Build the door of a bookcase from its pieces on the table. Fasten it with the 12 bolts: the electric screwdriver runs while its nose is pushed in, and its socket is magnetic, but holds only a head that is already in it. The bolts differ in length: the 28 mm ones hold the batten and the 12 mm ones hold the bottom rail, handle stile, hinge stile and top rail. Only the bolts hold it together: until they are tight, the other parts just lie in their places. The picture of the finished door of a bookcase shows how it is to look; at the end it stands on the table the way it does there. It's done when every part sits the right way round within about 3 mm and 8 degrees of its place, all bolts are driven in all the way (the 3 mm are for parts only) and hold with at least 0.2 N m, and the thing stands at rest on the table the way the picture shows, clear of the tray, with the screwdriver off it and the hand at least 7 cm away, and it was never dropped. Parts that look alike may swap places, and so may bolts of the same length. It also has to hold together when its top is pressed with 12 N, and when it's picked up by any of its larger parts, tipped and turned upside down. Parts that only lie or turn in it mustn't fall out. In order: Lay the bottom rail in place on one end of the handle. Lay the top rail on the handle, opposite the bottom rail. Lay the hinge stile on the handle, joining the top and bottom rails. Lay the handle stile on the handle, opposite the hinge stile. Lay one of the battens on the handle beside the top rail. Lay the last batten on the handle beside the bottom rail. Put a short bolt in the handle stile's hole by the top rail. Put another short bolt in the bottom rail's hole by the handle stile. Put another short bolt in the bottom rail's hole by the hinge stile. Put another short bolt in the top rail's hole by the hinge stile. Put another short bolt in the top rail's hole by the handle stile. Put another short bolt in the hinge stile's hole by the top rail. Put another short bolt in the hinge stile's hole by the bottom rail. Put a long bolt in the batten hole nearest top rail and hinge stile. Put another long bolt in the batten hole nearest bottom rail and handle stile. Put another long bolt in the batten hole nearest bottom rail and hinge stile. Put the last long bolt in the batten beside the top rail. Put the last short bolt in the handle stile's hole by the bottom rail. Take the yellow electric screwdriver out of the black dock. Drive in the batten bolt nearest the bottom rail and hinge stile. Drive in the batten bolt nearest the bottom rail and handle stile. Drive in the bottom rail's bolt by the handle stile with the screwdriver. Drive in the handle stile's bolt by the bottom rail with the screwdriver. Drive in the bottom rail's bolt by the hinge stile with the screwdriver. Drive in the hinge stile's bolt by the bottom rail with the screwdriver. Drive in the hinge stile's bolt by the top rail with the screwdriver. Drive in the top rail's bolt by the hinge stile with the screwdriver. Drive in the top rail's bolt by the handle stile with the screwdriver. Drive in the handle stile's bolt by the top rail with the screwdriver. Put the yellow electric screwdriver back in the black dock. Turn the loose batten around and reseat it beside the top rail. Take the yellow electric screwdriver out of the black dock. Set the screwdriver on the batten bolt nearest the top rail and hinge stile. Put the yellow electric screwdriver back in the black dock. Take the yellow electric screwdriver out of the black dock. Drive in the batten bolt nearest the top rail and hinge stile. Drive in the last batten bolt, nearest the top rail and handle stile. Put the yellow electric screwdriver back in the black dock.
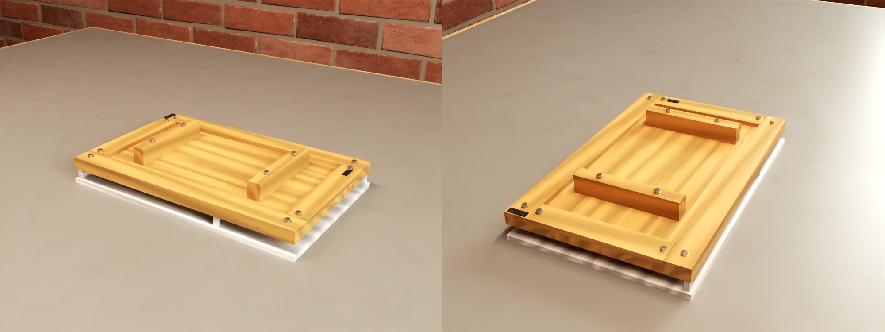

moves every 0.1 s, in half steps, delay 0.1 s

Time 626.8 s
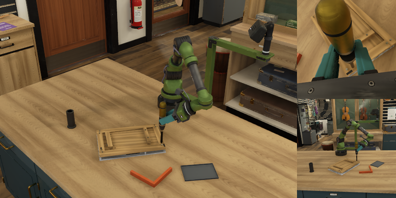C530 R517724585420556522526500597031e542652636

hold
hold
hold
hold
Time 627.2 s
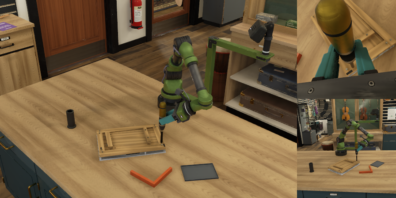C530 R517724585420556522526500597031e542652636

hold
hold
hold
hold
